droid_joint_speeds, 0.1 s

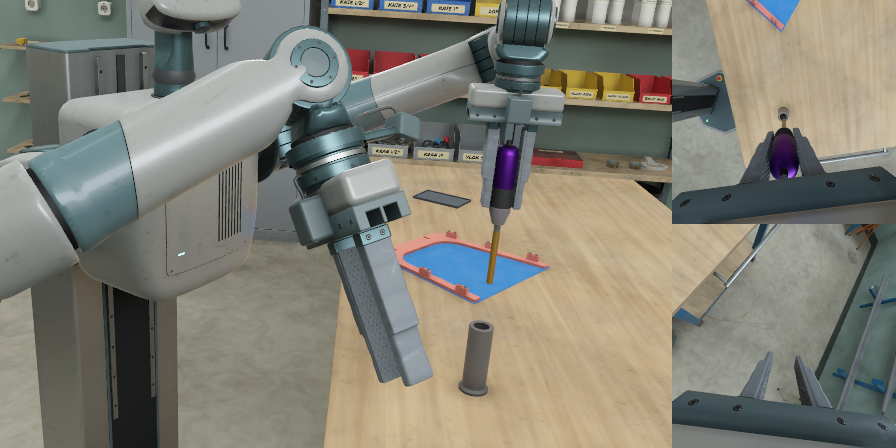R joints 100 53 -69 113 -101 103 -2, 634 -321 320, 50 -7 -87, 72 -52 46, 39. L joints 118 42 -89 108 -64 102 9, 520 206 324, -1 1 -100, 87 49 0, 34. Torso joints 585. Base. Camera 869 -817 632, -50 80 -33, 84 54 6

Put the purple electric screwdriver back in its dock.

[0.00, 0.00, 0.00, 0.00, 0.00, 0.00, 0.00, 0.69, -0.12, 0.01, -0.03, 0.10, -0.11, -0.10, 0.05, 1.00, 0.000, 0.000, 0.000, 0.00]
